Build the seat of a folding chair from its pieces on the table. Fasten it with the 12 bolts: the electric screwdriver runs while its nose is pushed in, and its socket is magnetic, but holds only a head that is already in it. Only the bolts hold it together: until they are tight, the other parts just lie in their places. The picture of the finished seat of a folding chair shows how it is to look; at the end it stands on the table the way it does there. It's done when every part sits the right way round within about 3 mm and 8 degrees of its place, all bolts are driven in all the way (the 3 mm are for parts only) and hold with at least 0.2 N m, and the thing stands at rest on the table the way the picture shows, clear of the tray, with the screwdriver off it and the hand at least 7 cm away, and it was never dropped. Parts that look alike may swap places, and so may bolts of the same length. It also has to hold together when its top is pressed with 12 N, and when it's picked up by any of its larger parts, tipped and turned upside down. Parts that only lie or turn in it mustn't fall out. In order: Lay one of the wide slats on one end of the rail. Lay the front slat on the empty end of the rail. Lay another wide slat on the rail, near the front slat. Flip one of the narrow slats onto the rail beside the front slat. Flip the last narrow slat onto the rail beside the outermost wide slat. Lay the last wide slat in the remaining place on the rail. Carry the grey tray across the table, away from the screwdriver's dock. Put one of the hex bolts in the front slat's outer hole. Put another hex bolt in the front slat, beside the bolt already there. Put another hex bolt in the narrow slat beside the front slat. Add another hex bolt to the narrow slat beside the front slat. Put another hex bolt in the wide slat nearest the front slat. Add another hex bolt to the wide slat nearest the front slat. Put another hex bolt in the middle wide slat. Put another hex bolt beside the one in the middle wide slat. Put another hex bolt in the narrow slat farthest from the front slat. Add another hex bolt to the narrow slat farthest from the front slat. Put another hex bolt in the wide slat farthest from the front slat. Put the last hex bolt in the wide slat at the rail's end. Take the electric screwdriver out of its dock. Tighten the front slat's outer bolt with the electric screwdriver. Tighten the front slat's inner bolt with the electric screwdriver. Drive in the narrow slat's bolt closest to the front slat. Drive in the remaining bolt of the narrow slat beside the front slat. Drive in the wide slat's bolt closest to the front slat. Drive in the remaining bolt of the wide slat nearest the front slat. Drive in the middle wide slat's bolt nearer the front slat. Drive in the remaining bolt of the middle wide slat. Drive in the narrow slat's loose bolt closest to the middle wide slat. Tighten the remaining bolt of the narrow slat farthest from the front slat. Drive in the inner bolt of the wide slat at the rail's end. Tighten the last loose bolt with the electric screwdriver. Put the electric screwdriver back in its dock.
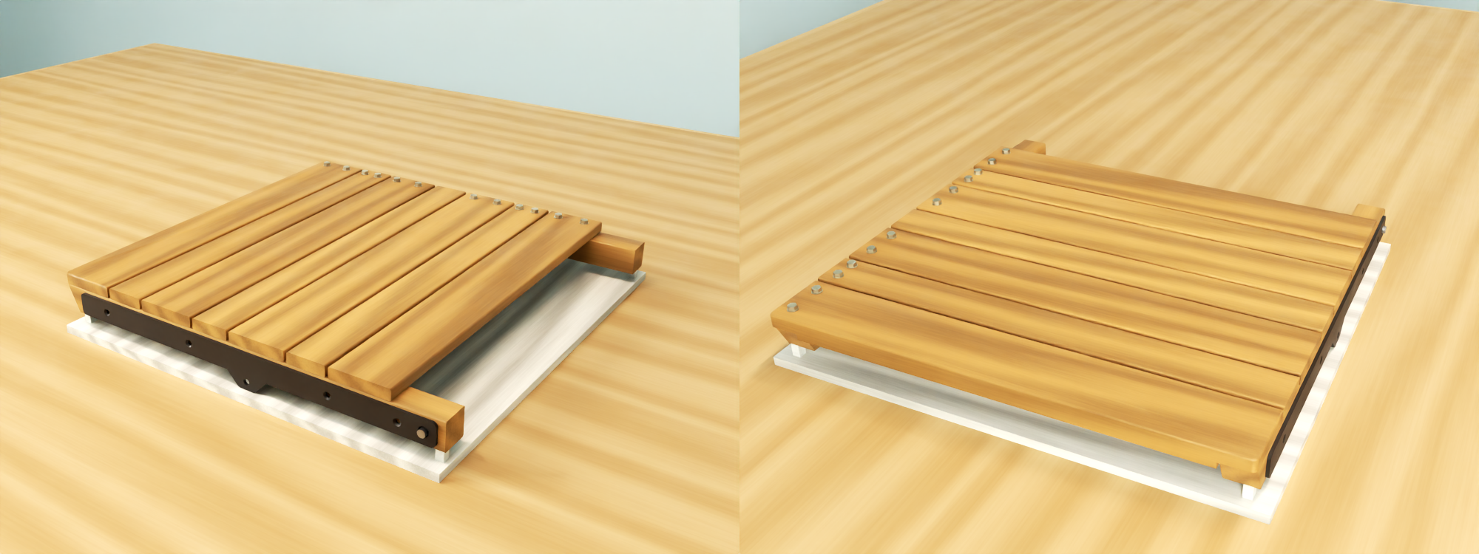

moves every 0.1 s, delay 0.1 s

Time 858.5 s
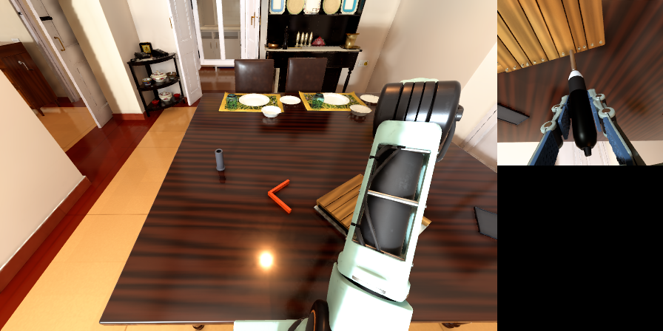C541 R647618403542587526446500584029e563532320

hold
R500513501
hold
hold
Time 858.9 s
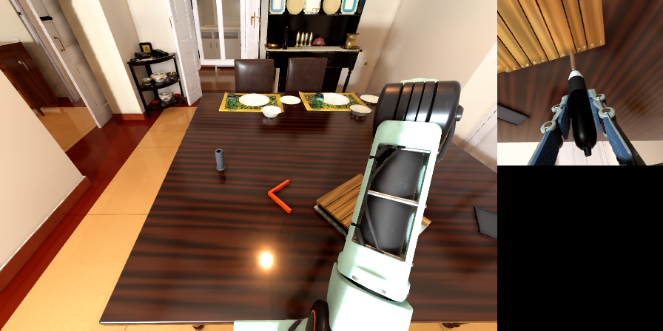C541 R647618403542587526446501584029e563533320

R501513500
hold
hold
hold
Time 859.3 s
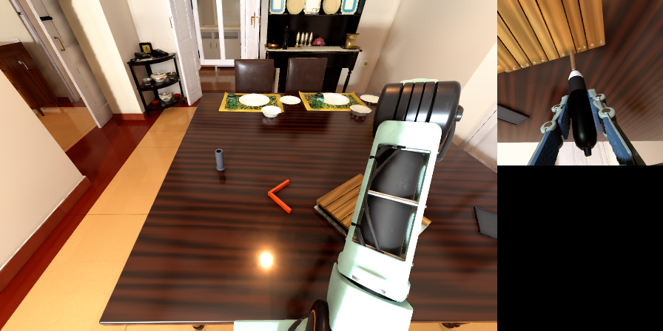C540 R647618403542587526446500584029e563533320

hold
hold
hold
R500513501
